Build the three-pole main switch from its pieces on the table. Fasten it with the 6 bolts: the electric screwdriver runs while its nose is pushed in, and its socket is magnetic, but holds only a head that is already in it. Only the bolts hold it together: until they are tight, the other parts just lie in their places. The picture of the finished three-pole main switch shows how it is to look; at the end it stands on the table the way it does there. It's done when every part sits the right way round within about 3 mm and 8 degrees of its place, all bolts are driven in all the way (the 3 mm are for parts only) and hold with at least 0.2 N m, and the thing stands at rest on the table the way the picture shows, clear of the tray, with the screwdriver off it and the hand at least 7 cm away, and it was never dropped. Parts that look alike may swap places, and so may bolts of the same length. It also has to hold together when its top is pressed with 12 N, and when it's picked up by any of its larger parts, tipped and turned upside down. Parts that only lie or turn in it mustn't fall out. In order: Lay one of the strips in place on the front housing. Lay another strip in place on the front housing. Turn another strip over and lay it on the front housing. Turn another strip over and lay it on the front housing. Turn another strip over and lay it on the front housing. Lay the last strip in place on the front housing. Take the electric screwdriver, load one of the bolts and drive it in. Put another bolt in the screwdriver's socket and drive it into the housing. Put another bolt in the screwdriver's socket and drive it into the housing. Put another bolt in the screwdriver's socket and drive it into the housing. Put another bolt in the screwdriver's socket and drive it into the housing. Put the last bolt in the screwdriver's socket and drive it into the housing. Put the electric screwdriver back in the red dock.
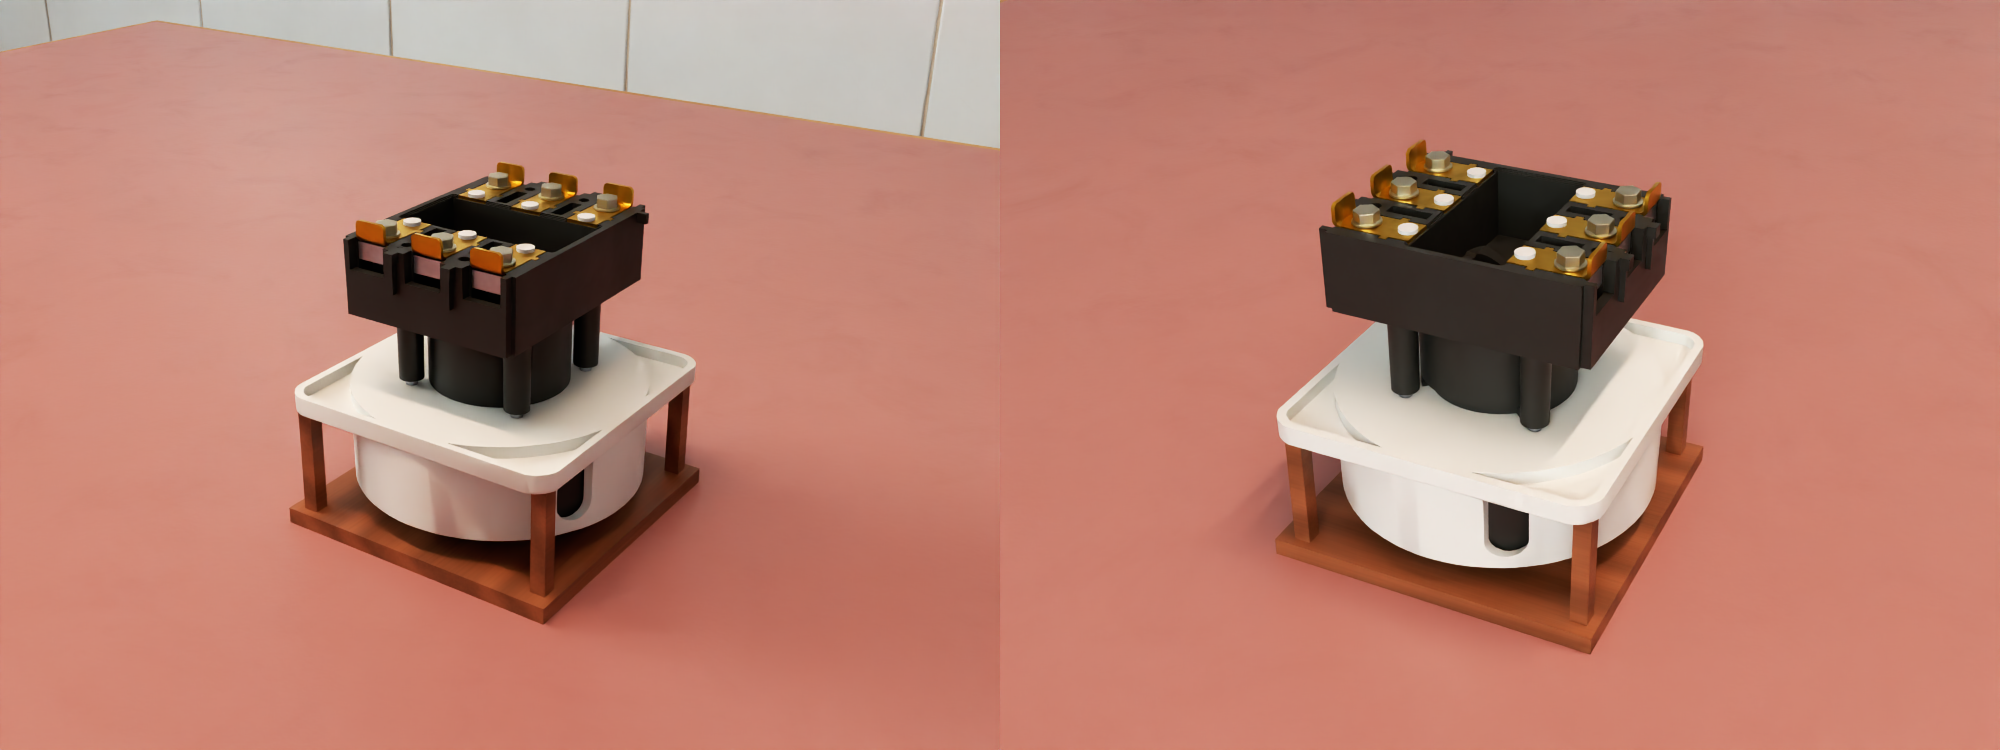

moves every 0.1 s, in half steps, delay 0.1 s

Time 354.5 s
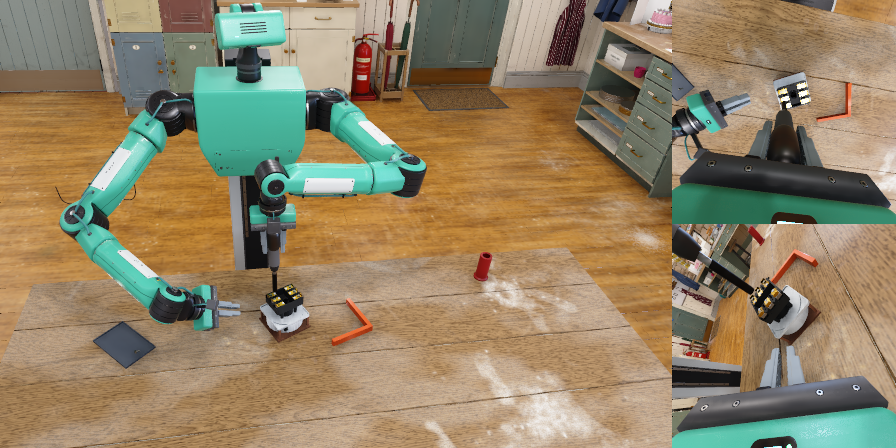C535 R446765516567556549510558419009e341720551 L472718525501600501599499515035e556677561

R435518486524544555500
R435516486523546554500
R433516488522548552500
R432516486519552552500
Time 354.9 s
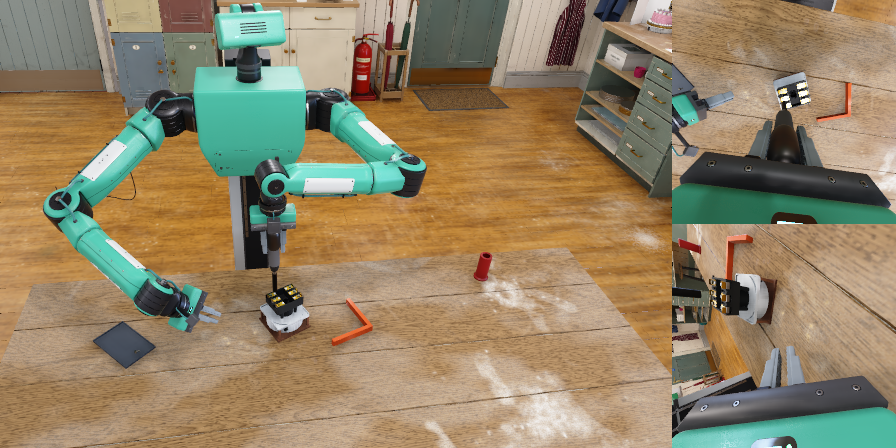C535 R432769513555573540461565435009e333709550 L472718525501600501599499515035e556677561

R433516485516554549500
R433514485513556547500
R433514485512558545500
R435510483507560544500
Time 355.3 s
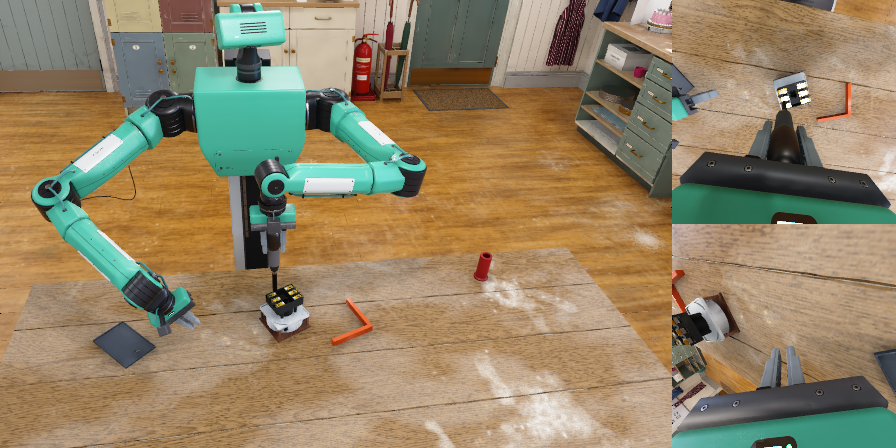C535 R417773509541586530420550467009e327702551 L472718525501600501599499515035e556677561

R436510485506562542500
R433510485503564540500
R433514485500564537500
R435514483496566535500
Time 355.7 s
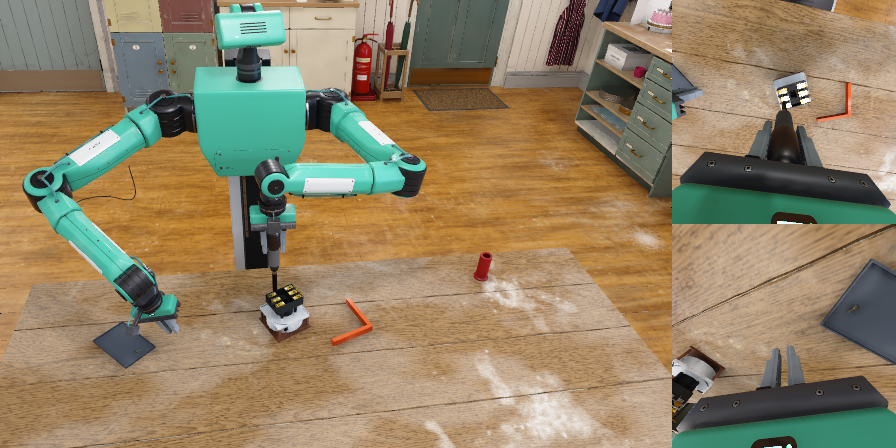C535 R403776506525595518403523511009e322696553 L472718525501600501599499515035e556677561

R443516486495562531500e493484501
R448518488493556527500
R453518490492548523500
R459520493493542518500
